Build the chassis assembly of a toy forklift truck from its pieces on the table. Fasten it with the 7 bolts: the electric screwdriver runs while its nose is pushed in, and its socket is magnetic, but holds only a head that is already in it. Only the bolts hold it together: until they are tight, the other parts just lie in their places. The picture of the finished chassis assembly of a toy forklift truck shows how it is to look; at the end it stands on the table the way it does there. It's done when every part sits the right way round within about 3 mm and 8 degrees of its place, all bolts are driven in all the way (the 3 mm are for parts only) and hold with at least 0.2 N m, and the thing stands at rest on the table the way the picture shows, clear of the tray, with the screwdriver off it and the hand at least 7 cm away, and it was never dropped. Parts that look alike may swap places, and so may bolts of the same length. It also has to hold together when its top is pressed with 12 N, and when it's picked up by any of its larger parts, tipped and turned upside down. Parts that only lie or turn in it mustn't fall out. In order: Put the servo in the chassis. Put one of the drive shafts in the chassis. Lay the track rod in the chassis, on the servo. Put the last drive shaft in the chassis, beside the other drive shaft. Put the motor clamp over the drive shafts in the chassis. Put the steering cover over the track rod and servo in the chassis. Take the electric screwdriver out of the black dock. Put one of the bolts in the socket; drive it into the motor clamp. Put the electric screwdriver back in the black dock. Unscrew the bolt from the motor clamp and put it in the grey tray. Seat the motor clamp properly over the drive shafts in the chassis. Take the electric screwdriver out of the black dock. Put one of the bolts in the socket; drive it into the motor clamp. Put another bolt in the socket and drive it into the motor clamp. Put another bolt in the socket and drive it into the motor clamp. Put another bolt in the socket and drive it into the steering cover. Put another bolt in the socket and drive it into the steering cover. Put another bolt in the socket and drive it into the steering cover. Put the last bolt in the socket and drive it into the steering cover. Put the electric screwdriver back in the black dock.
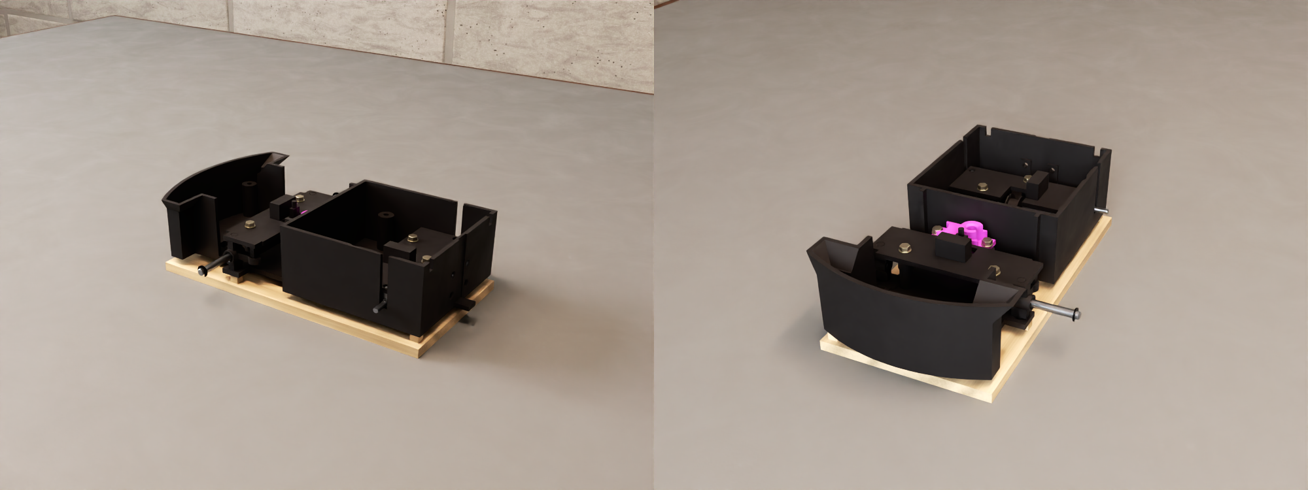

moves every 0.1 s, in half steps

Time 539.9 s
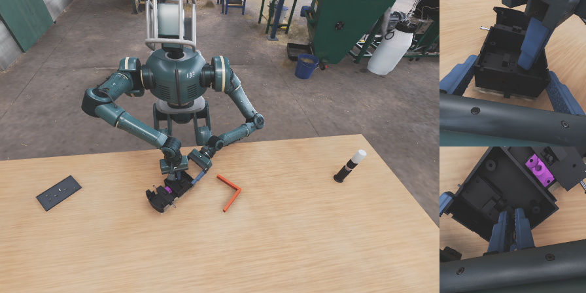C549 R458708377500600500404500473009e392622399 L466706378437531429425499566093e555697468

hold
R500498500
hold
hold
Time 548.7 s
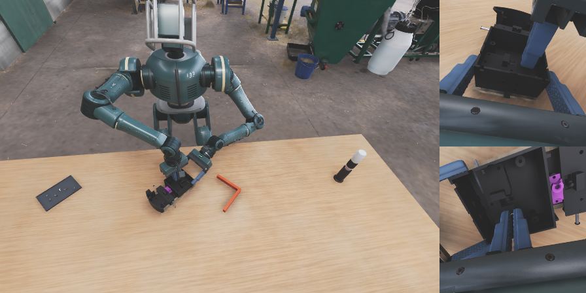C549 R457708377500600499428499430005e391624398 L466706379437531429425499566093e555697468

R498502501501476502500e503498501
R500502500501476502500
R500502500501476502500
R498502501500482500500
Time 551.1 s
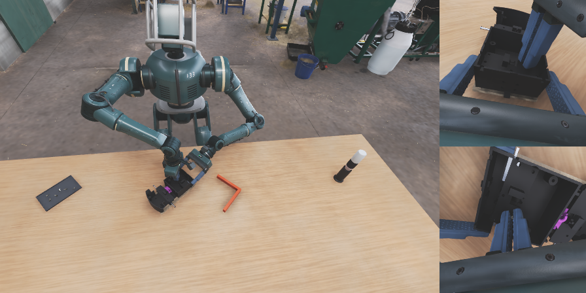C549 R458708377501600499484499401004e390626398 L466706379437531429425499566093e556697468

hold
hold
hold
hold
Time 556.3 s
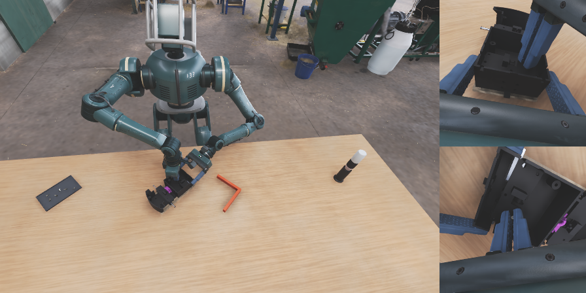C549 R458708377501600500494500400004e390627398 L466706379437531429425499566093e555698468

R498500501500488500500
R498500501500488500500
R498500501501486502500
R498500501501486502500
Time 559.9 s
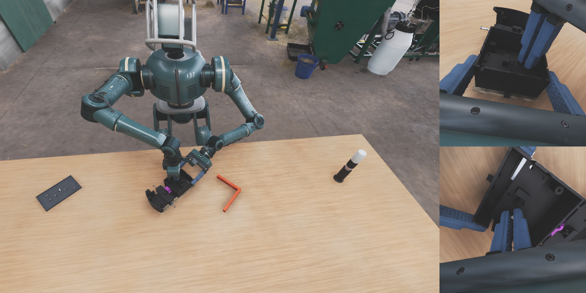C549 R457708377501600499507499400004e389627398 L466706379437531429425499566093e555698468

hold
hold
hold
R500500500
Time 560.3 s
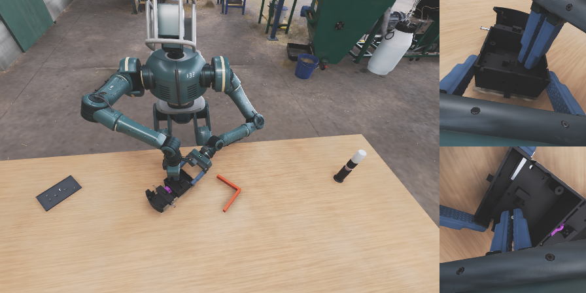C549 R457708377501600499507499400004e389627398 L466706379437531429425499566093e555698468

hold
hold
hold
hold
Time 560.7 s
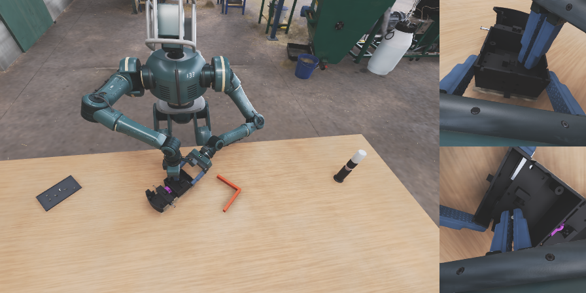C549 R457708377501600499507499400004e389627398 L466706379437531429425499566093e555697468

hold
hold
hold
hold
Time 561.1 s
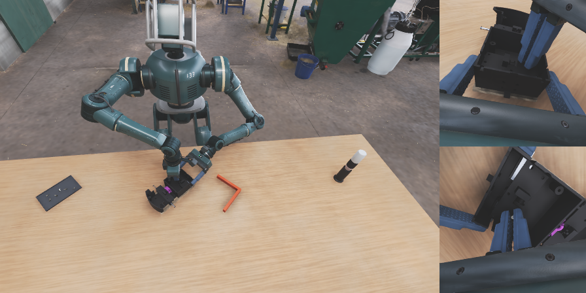C549 R457708377501600499507499400004e389627398 L466706379437531429425499566093e555697468

hold
hold
hold
hold
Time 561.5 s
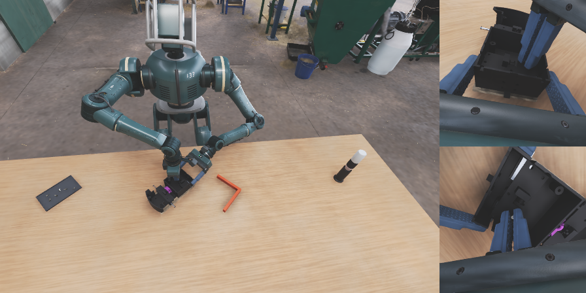C549 R457708377501600499507499400004e389627398 L466706379437531429425499566093e556697468

hold
hold
hold
hold
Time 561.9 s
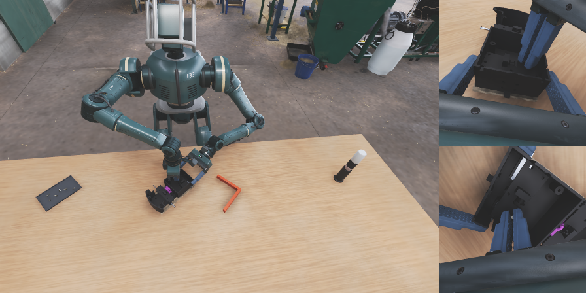C549 R457708377501600499507499400004e389627398 L466706379437531429425499566093e556697468

hold
hold
hold
hold
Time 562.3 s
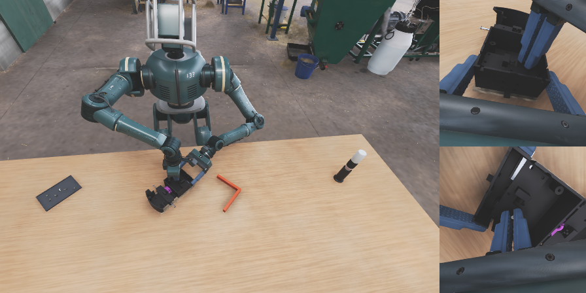C549 R458708377501600499507499400004e389627398 L466706379437531429425499566093e556697468

hold
hold
hold
hold
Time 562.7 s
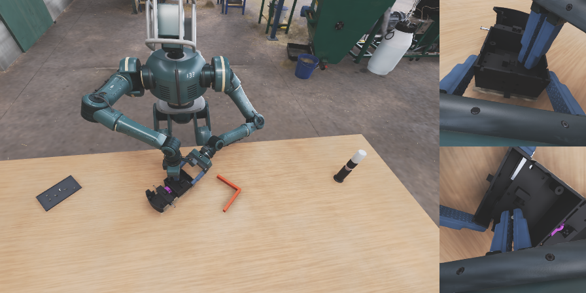C549 R458708377501600499507499400004e389627398 L466706379437531429425499566093e555697468

hold
hold
hold
hold
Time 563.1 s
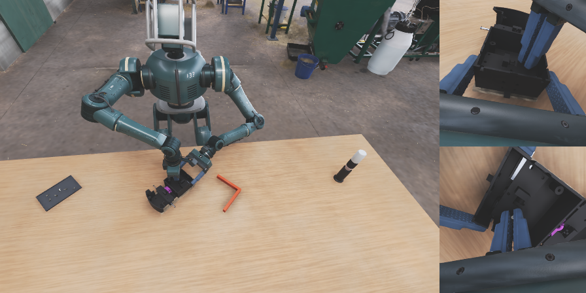C549 R458708377501600499507499400004e389627398 L466706379437531429425499566093e555697468

hold
R498500501500500500514
R498500501500500500506
R500500500
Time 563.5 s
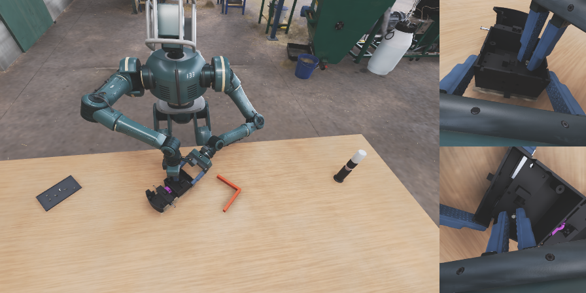C549 R457708378501600499506499400010e389627398 L466706379437531429425499566093e555697468

hold
hold
R500500500502518499500
R500500500502544499500e505490502
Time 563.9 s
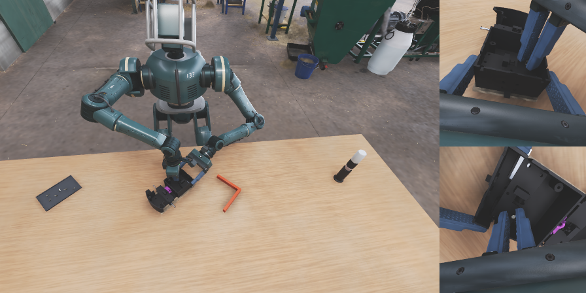C549 R457708378501600499502499400010e389627398 L466706379437531429425499566093e556697468

R500500500500570500500
R500500500500590500500
R500500500500600500500
R499500498500602500500
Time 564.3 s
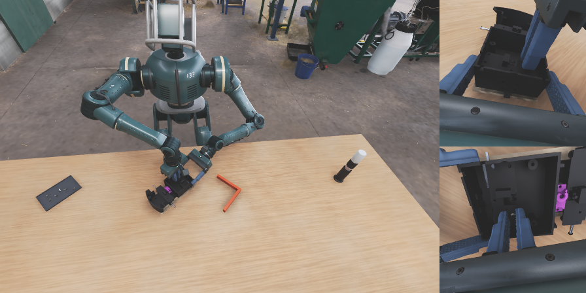C549 R457708377501600499443500418010e390625398 L466706379437531429425499566093e556697468

R500500500500604500500
R500500500500604500500e511480503
R500500500500604500500
R502500499499602498500
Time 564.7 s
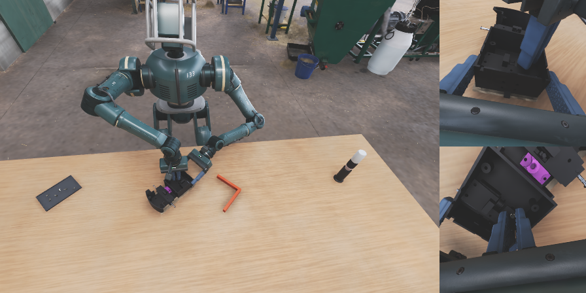C549 R457708377500600499400500491010e392621399 L466706379437531429425499566093e555697468

R500502500500590500500
R500500500500574500500
R500502500500548500500
R500504500503518501500
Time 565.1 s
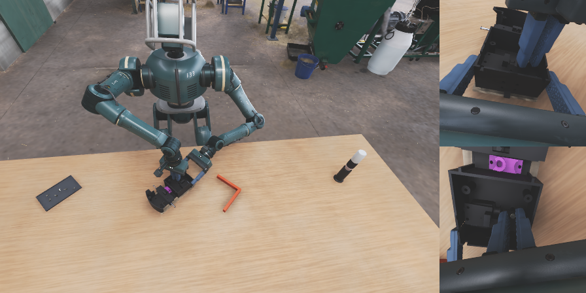C549 R457708377500600499407500536010e394619400 L466706379437531429425499566093e555697468

R500504500
R500502500
hold
hold
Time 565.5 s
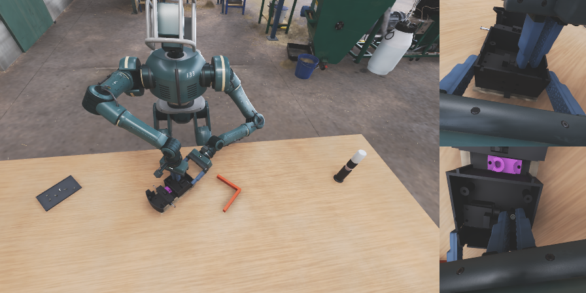C549 R457708377500600500407499536010e394620399 L466706379437531429425499566093e555697469

hold
hold
R500500500500500500489
hold
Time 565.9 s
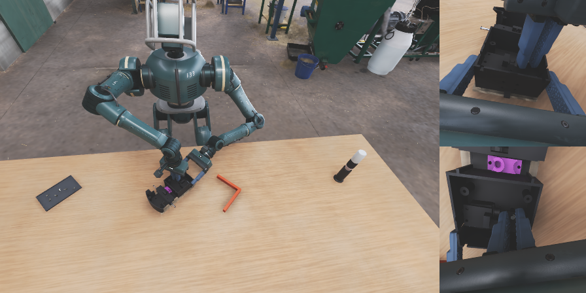C549 R457708377500600500407499536007e394620399 L466706379437531429425499566093e555697468

hold
hold
hold
hold
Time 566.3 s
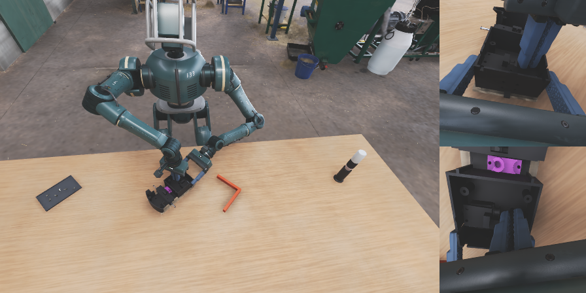C549 R457708377500600500407500536006e394620399 L466706379437531429425499566093e555697468

hold
hold
hold
hold
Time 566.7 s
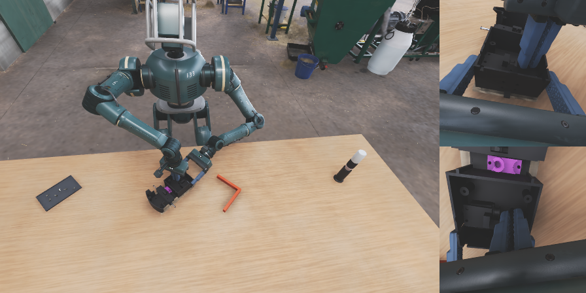C549 R457708377500600500407499536006e394620399 L466706378437531429425499566093e555697469

R500500500500498500500
R500500500500492500500
R500500500500486500500
R500500500500484500500
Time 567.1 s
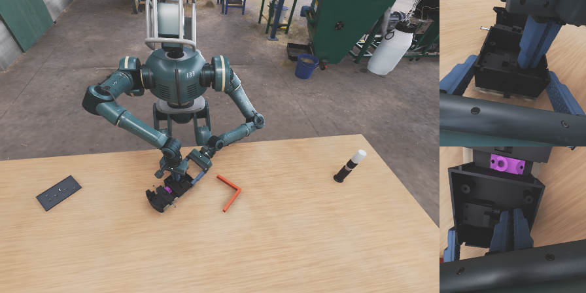C549 R457708377500600500405499531006e394620399 L466706379437531429425499566093e555697469

R500500500500486500500
R500500500500486500500
R500500500500486500500
R500500500500486500500
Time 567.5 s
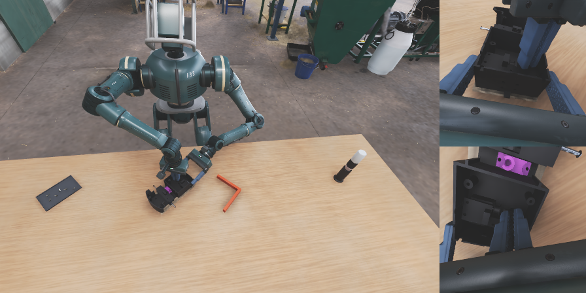C549 R457708377499600500402499520006e394621399 L466706379437531429425499566093e555697469

R500500500500486500500
R498500501500486500500
R500500500500486500500
R500500500500486500500
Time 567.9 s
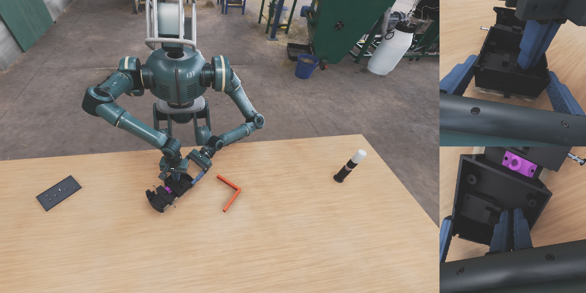C549 R457708377500600500401499511006e393621399 L466706379437531429425499566093e555697469

R500500500500486500500
R500500500500486500500
R500500500500488500500
hold
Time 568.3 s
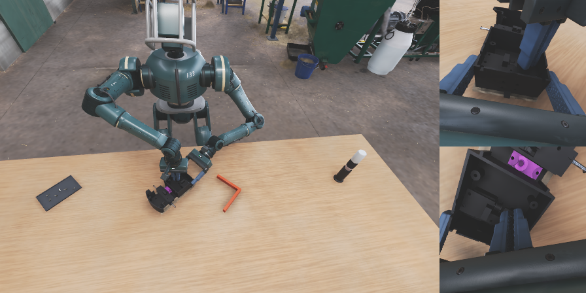C549 R457708377500600500400500501006e393622399 L466706379437531429425499566093e555697469

hold
hold
hold
hold
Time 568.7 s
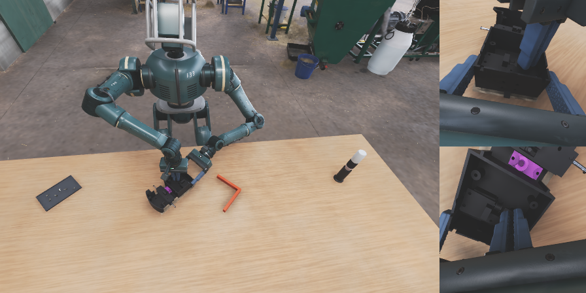C549 R457708377500600500400500500006e393622399 L466706378437531429425499566093e555697469

hold
hold
hold
hold
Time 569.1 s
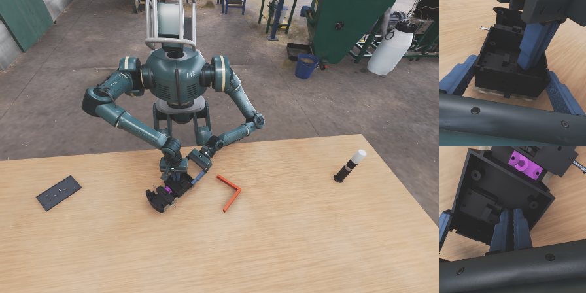C549 R457708377500600500400500500006e393622399 L466706378437531429425499566093e555697469

hold
hold
hold
hold
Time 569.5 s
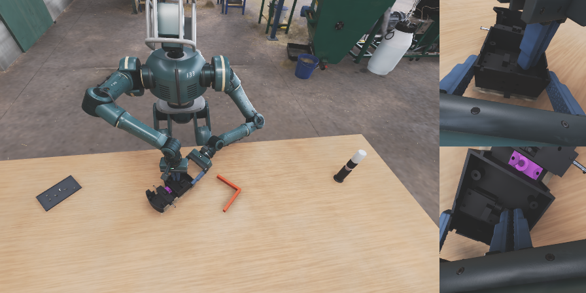C549 R457708377500600500400500500006e393622399 L466706378437531429425499566093e555697469

hold
hold
hold
hold
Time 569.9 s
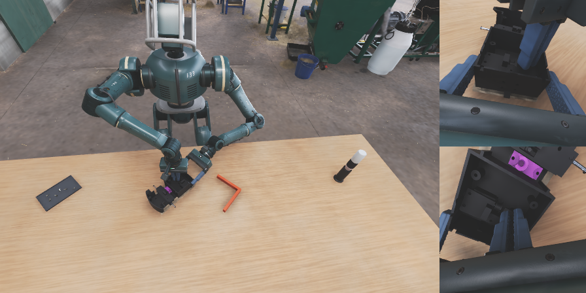C549 R457708377500600500400500500006e393622399 L466706378437531429425499566093e555697469

hold
hold
hold
hold
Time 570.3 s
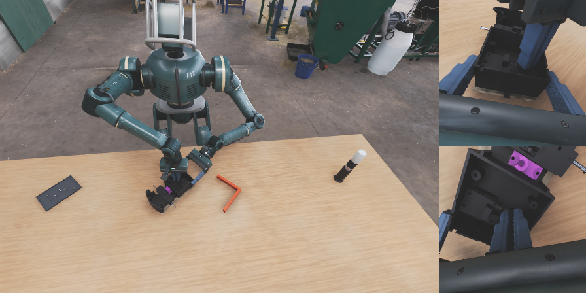C549 R457708377500600500400500500006e393622399 L466706378437531429425499566093e555697469

hold
hold
hold
hold
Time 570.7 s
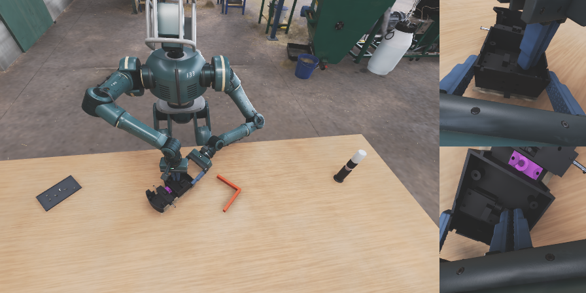C549 R457708377500600500400500500006e393622399 L466706378437531429425499566093e555697469

hold
hold
hold
R500500500500496500500
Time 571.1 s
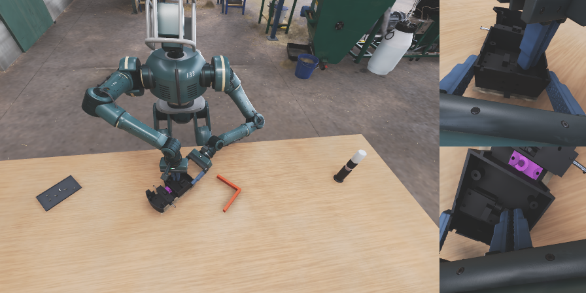C549 R457708377500600500400500500006e393622399 L466706379437531429425499566093e555697469

R500500500500460500500e500500500
R500500500500416500500
R500500500500394500500
R500500500500390500500
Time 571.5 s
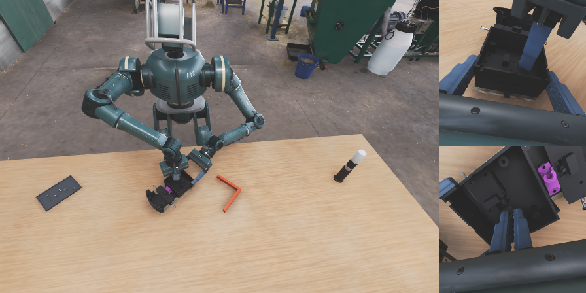C549 R457708377499600500418499443006e392623398 L466706379437531429425499566093e555697469

R500500500502388499500
R500500500502390499500
R502500499502390499500
R502500499500396500500e497508499
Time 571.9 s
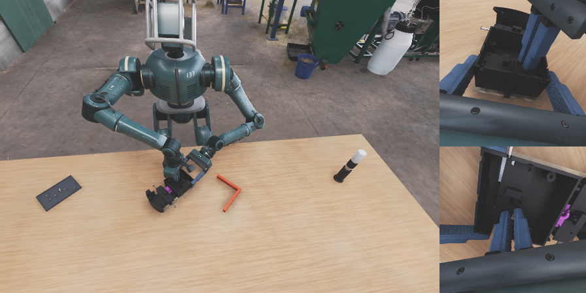C549 R457708377500600500476500403006e390627398 L466706378437531429425499566093e555697469

R501500502500432500500
R500500500500472500500
hold
hold
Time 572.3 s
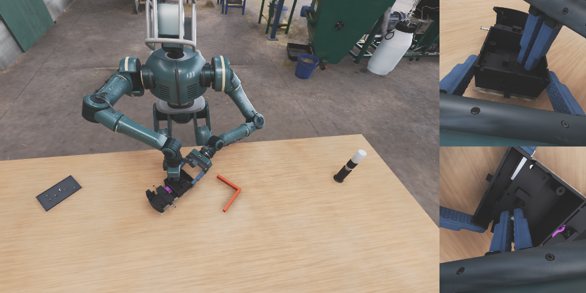C549 R457708377500600500507500400006e390628398 L466706378437531429425499566093e555697469

hold
hold
hold
hold
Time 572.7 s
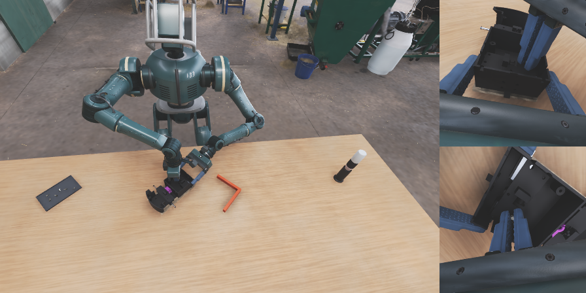C549 R457708377500600500507500400006e390628398 L466706378437531429425499566093e555697469

hold
hold
hold
hold
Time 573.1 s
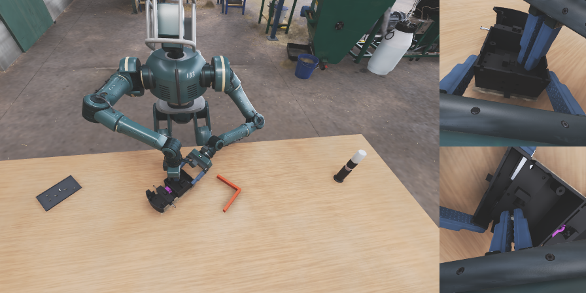C549 R457708377500600500507500400006e390628398 L466706378437531429425499566093e555697468

hold
hold
hold
hold
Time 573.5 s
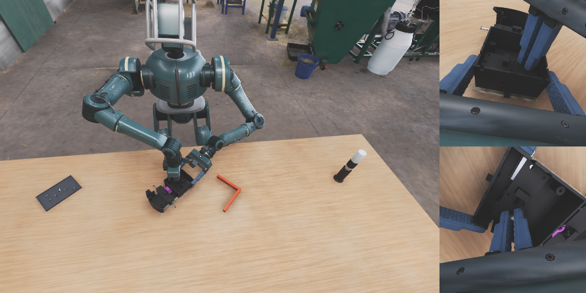C549 R457708377500600500507500400006e390628398 L466706378437531429425499566093e555697468

hold
hold
hold
hold
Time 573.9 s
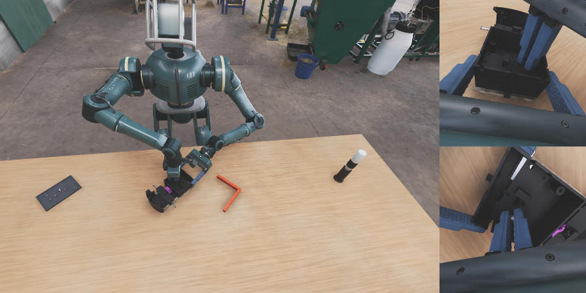C549 R457708377500600500507500400006e390628398 L466706378437531429425499566093e555697469

hold
hold
hold
hold
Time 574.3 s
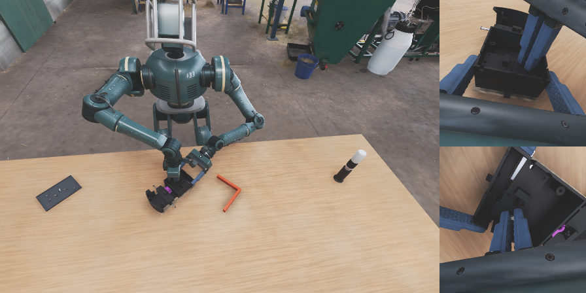C549 R457708377500600500507500400006e390628398 L466706378437531429425499566093e555697469

hold
hold
hold
hold
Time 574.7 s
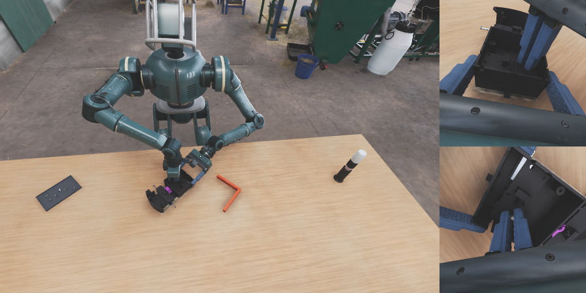C549 R457708377500600500507500400006e390628398 L466706378437531429425499566093e555697469

hold
hold
R500500500500500500514
R500500500500500500506
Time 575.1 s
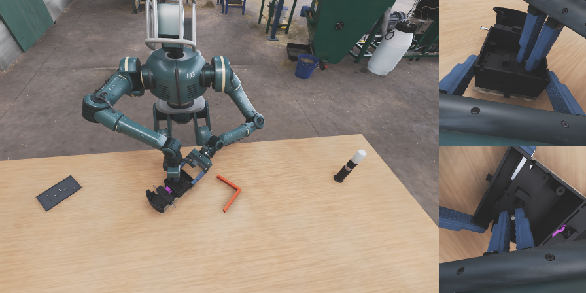C549 R457708377500600500507500400009e390628398 L466706378437531429425499566093e555697469

hold
hold
R500498500
R500490500
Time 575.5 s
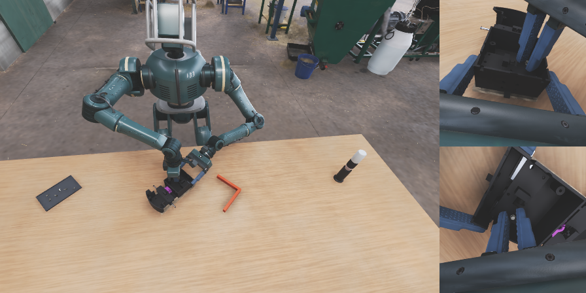C549 R457708377500600500507500400012e390628398 L466706378437531429425499566093e555697468

R500482500
R498480501
R499484503500508500505
R501490502500530500500
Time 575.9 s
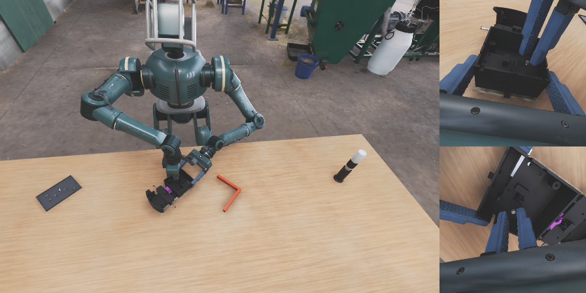C549 R457704378500600500502500400017e389626398 L466706378437531429425499566093e555697468

R500496500500556500500
R499500498500582500497
R502502499500598500500e509484504
R500502500498602501500
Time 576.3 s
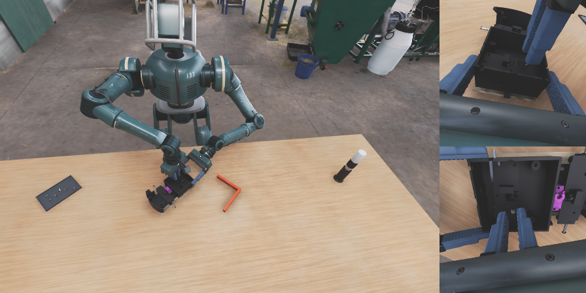C549 R457704377500600501451500413014e390623399 L466706378437531429425499566093e555697468

R500498500498604501500
R500500500500604500500
R500500500500604500500
R500500500498604501500
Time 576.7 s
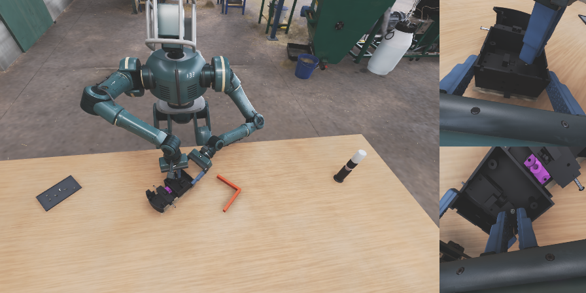C549 R457704377500600500402500482014e392620399 L466706378437531429425499566093e555698468

R501500502498604501500e513476507
R501500502500604500500
R498500501500598500500
R499500498498584501500
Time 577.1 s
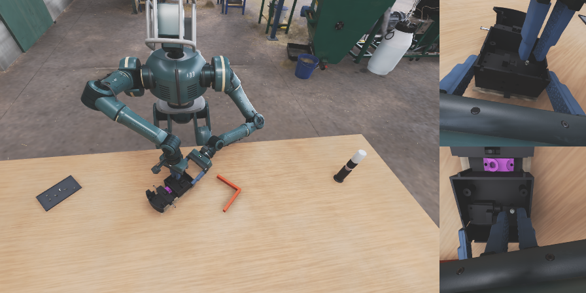C549 R457704377499600500412499547014e394616401 L466706378437531429425499566093e555697468

R504500498500562500500
R512500494500532500500
R521500489500510500505
R530500484
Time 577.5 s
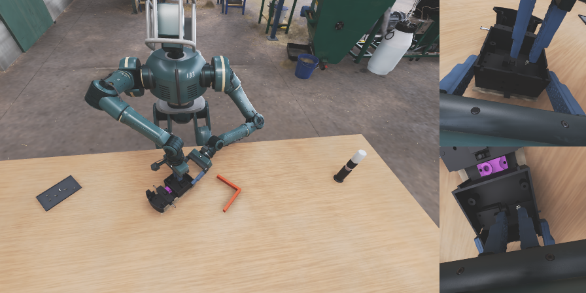C549 R461704375499600500429499570019e398616401 L466706378437531429425499566093e555697469

R529502483
R522510486499500498497
R514514493
R505516497
